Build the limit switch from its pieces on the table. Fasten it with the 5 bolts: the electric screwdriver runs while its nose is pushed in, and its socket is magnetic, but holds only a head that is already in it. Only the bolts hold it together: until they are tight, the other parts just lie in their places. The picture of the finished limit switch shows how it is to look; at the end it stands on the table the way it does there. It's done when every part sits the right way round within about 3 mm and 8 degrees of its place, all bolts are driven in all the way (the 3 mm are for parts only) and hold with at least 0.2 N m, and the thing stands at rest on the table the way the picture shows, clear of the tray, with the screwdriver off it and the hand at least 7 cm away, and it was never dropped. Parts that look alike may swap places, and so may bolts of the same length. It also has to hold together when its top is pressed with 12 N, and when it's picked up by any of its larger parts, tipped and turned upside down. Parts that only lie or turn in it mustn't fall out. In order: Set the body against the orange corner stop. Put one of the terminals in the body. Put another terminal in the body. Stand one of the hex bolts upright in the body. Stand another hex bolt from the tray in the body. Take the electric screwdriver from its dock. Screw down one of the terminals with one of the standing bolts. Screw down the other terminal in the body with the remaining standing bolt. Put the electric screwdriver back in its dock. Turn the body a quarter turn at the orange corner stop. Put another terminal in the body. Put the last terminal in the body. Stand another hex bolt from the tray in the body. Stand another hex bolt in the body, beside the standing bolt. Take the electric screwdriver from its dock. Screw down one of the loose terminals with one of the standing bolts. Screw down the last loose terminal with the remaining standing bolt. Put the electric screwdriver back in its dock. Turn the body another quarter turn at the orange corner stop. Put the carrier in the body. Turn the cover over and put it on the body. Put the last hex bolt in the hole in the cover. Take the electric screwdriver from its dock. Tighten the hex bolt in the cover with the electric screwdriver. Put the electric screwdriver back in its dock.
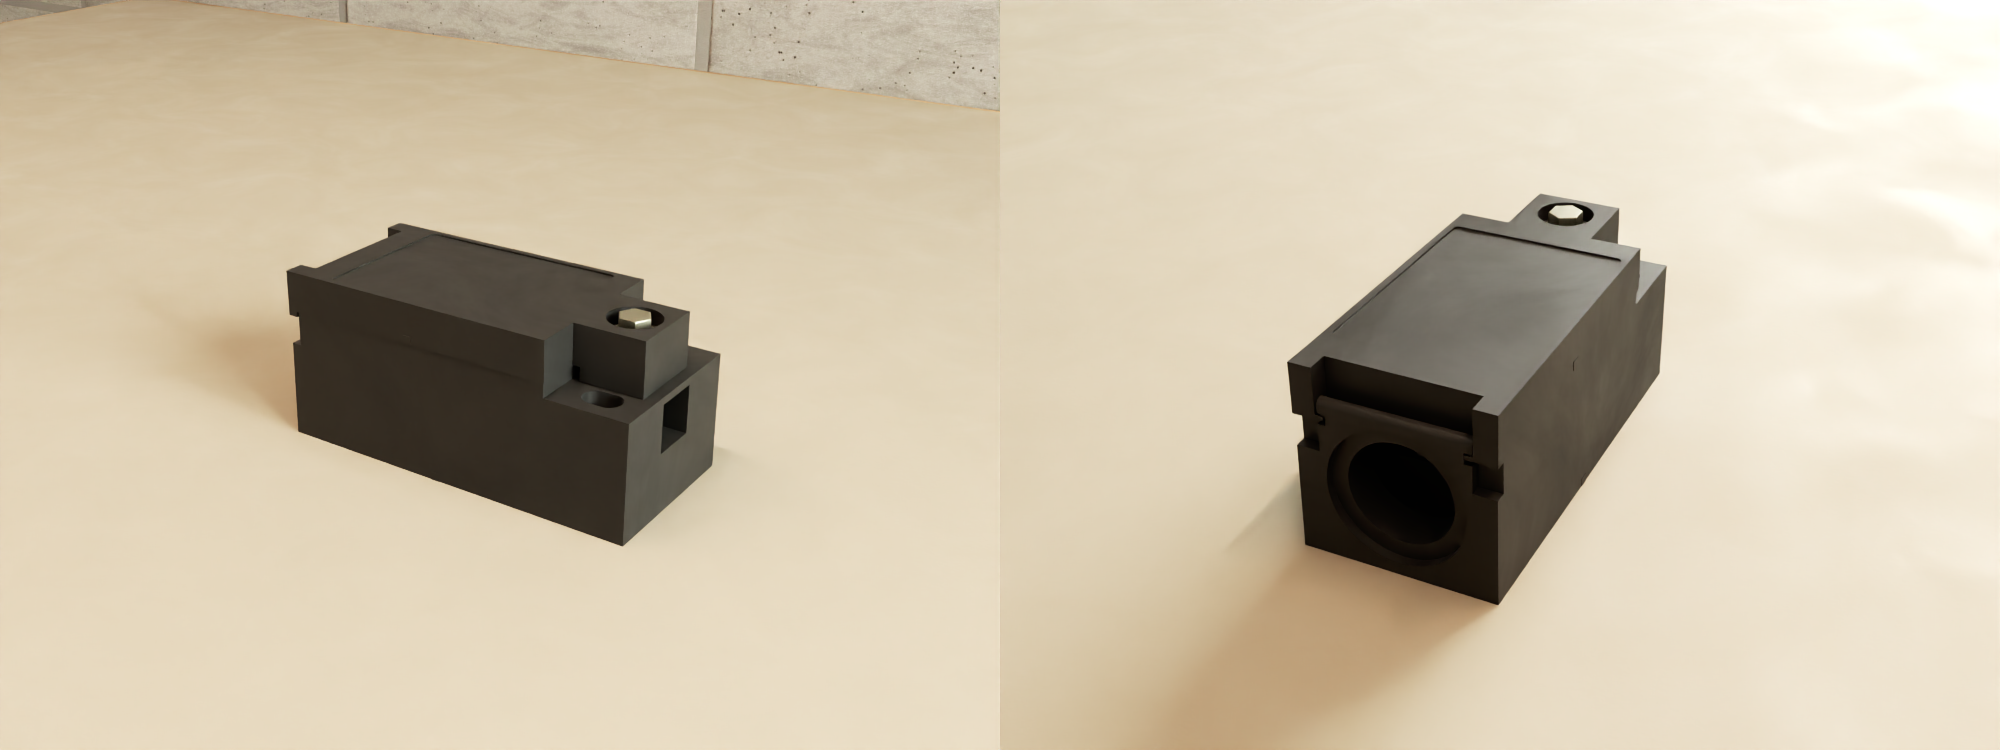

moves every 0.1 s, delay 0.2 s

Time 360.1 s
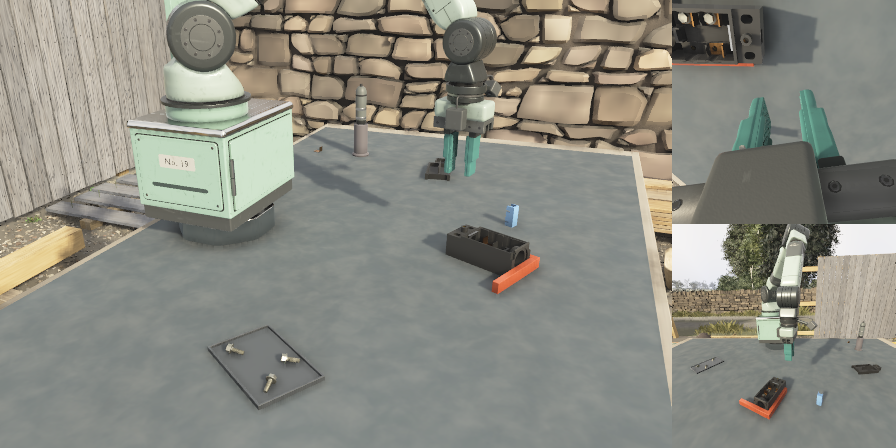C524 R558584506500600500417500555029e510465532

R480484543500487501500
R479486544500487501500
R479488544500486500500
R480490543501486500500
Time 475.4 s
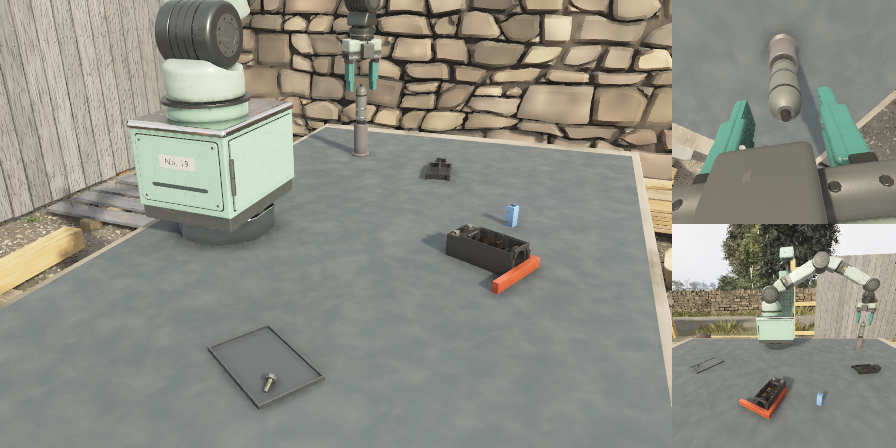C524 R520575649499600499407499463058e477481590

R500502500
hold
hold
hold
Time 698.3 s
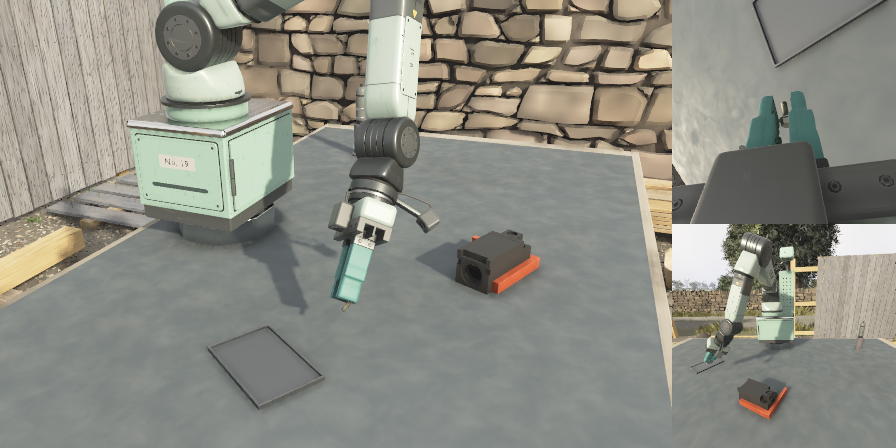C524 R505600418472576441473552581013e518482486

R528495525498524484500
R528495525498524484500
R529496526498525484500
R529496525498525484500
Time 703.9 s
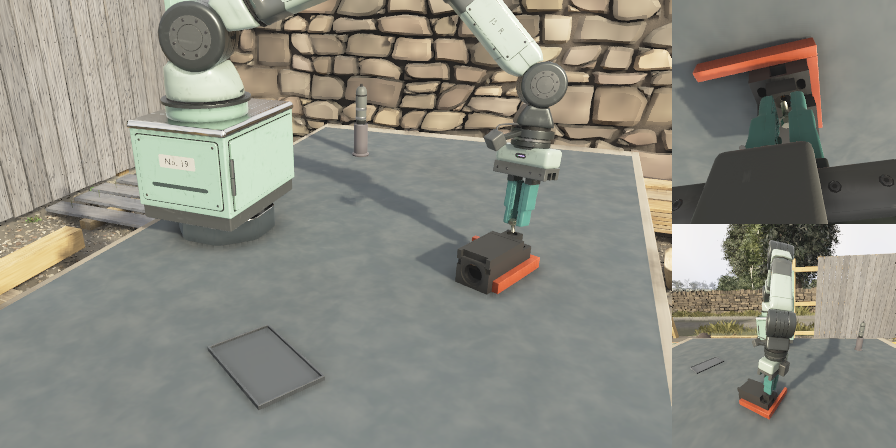C524 R579601478489598484567496426013e527490507

R500503500
R500503499
R499502499
R499501499
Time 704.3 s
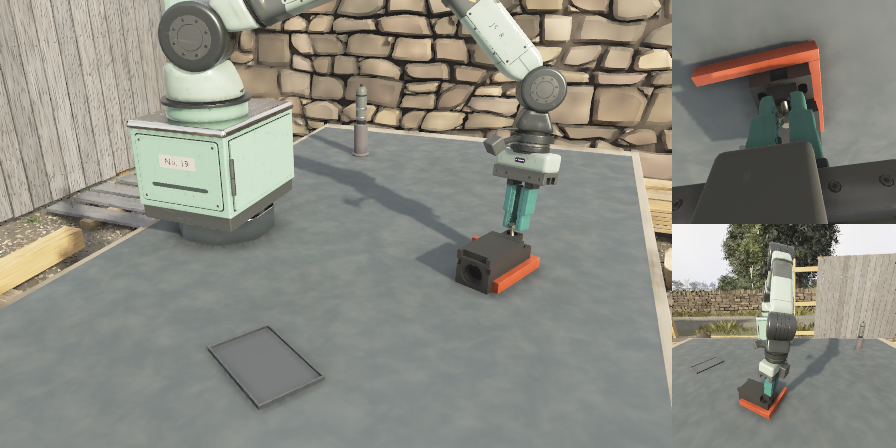C524 R579602478489598484567496426013e527491507

R499501499
R499501499499500500500
R499501500495500504500
R500501500492500509500
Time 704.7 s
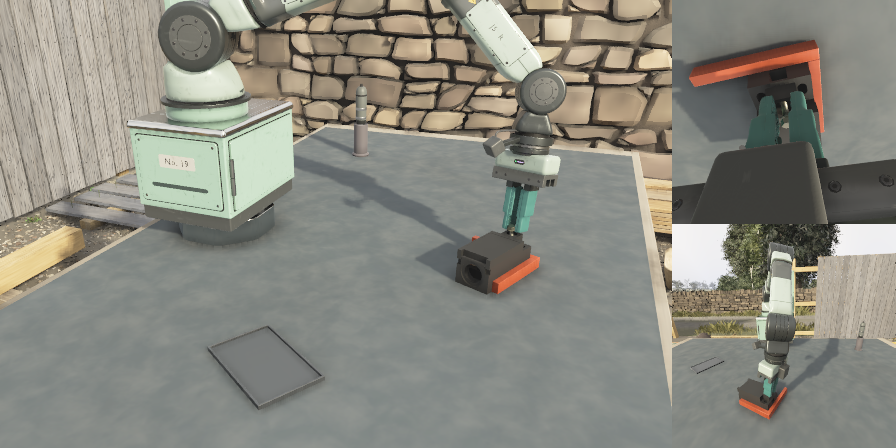C524 R578603477489598484567495426013e527491507

R501502501491500510500
R501502501490500510500
R501501501492499508500
R501500501496499504500
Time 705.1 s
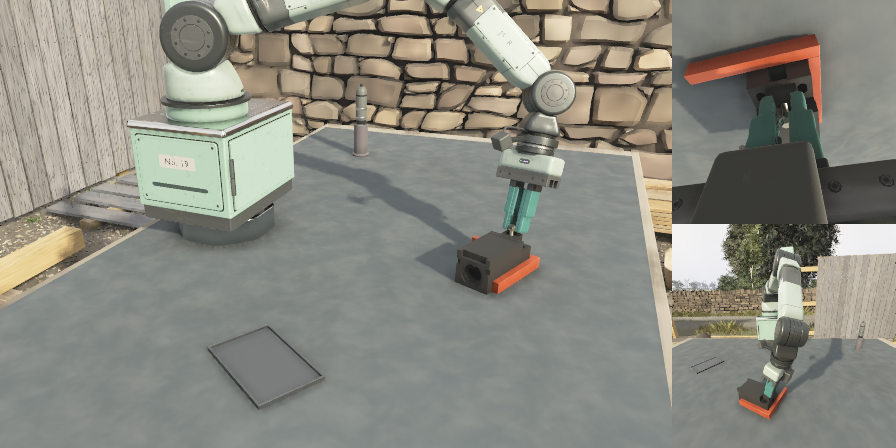C524 R578603477478594473568495427013e530497512

hold
hold
hold
hold
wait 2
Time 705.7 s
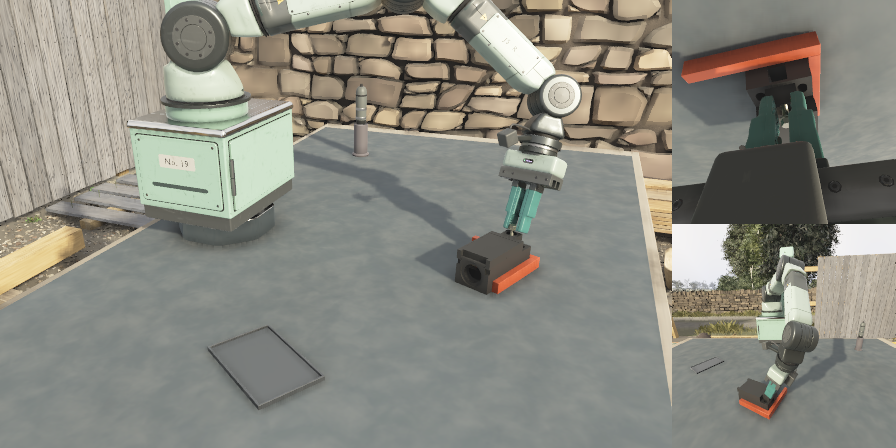C524 R579603478473591468569495427013e532503516

R500500500500500500514
R500500500500500500510
hold
hold
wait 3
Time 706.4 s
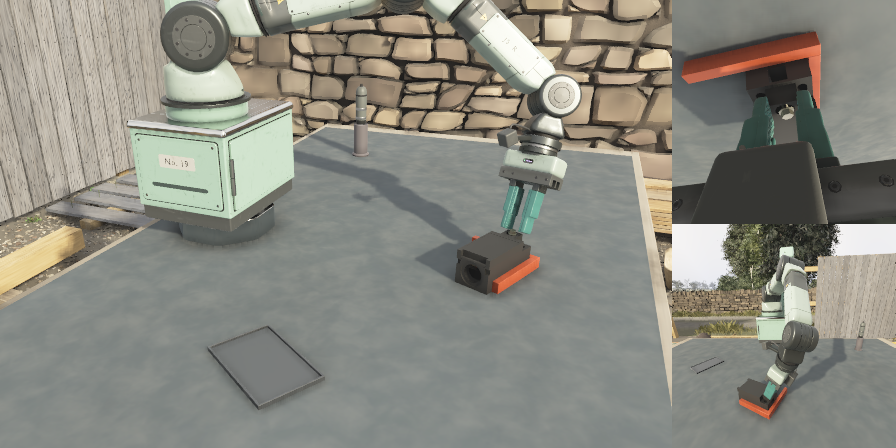C524 R579603478473591468569495427023e532503516

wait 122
R500499500
R501494501
R502489503
R500484509500501500500
R497481516500502499500
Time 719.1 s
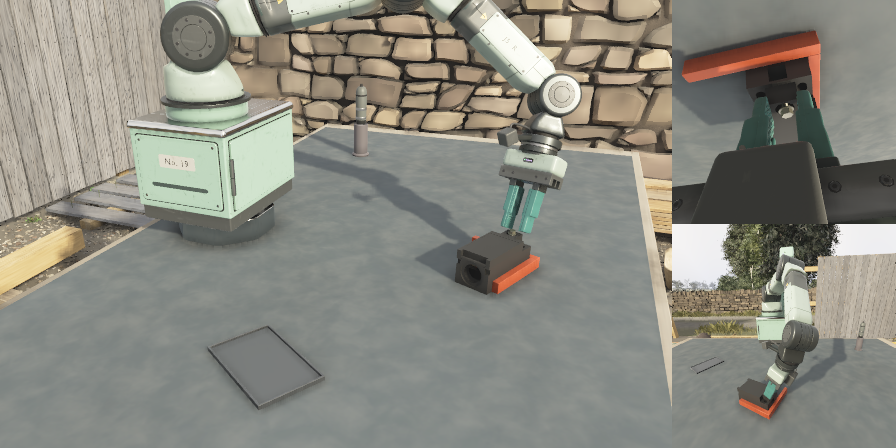C524 R579603478473591468569495427023e531502516

R492480527500504497500e491475521
R488481537501505497535
R485484543501506497500
R484485546501507496500
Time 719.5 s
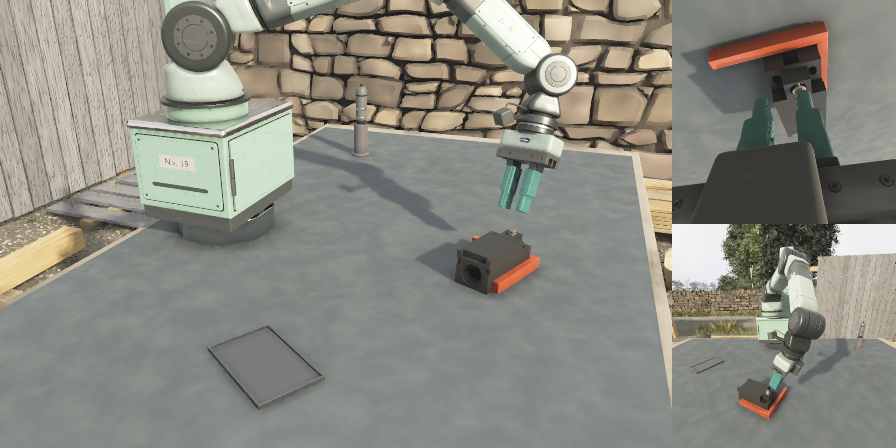C524 R578595485474591469566493425023e529494521

R483486546501507496500
R482486548501507496500
R482487547501507496500
R483488549501507496500
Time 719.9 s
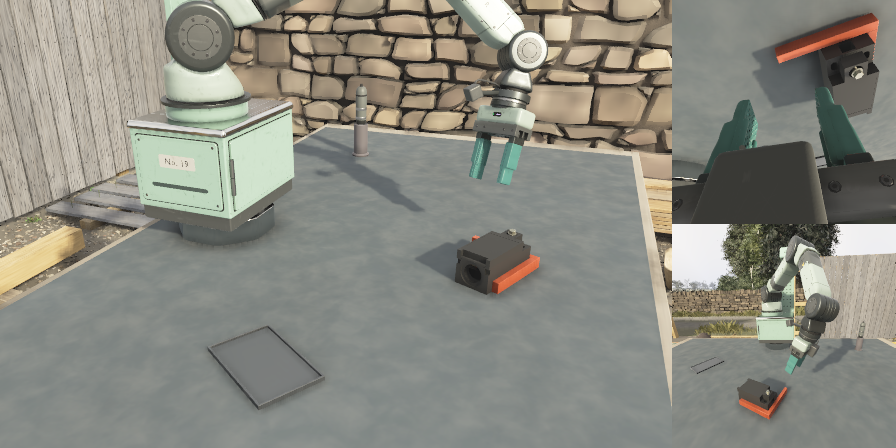C524 R572589502476593472559491420053e522482532

R483488549502507496500
R483488547502507497500
R482489548502507497500
R482490547501507497500
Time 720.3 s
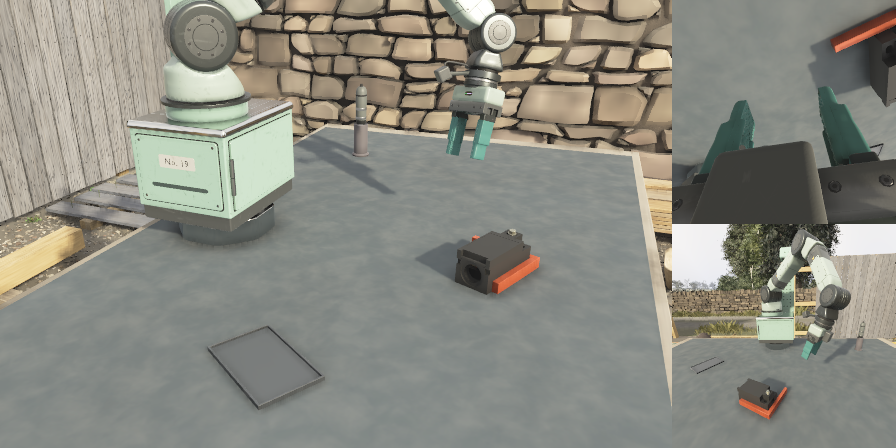C524 R564583525480595476549488414058e514473542

R483490546501507496500e479489522
R483491546502507496500
R483491547502507497500
R483491548502507497500
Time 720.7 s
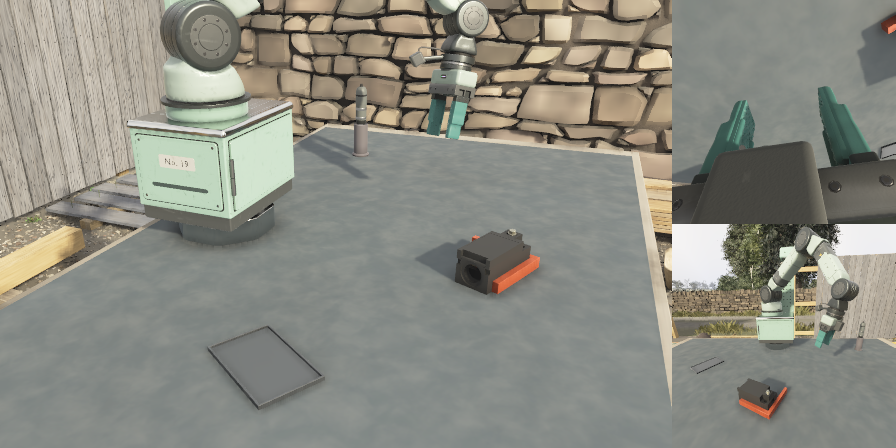C524 R556578545483596480539487409058e506468551

R483491547502507497500
R482492548502507497500
R482492549502507497500
R483492548502507497500
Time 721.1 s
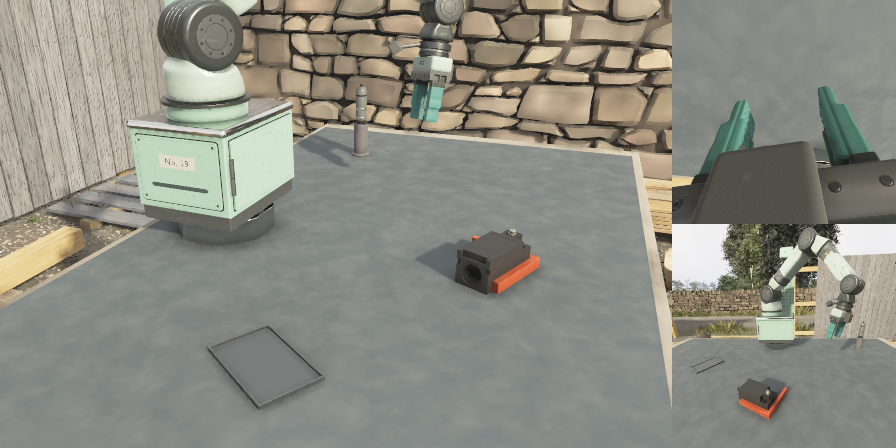C524 R550575563486598483530488405058e497464559

R482492548502507497500e480499519
R482492547502507497500
R482493549503507497500
R483494548503507497500
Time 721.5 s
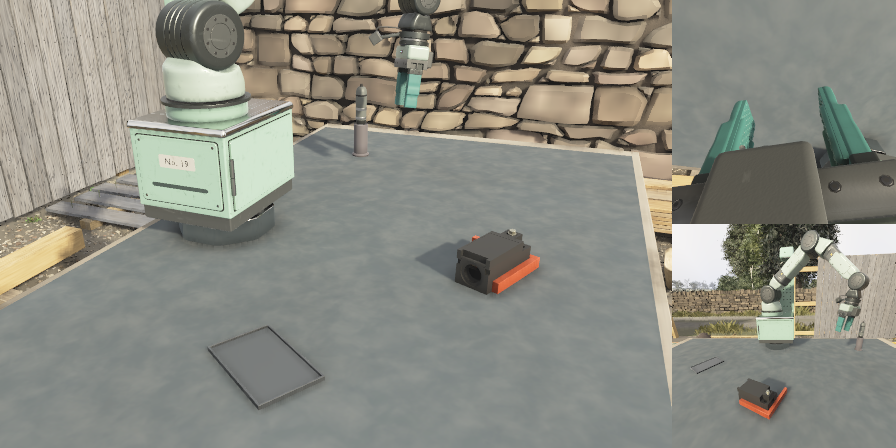C524 R541571587489599488518490402058e489463567

R483494549502507497500
R483493549502507497500
R483494548503507497500
R483496548503507497500
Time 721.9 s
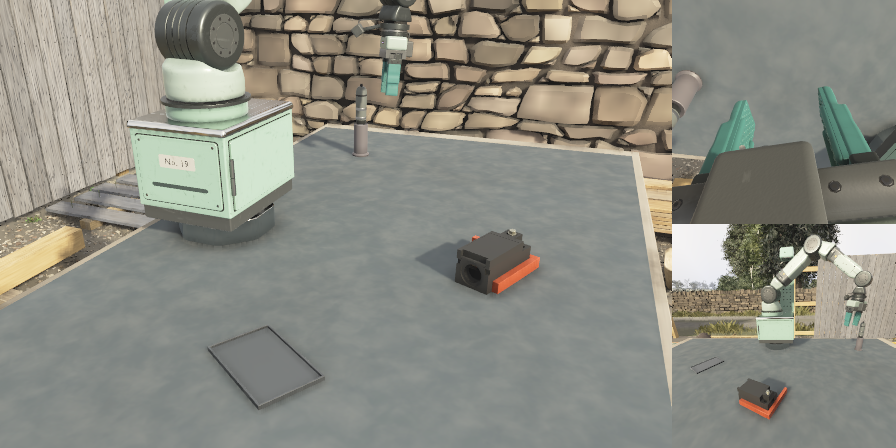C524 R534568608493599492506492401058e482465574

R483497548503508497500
R482497549503508498500
R484499545503507498500
R485504542503506498500
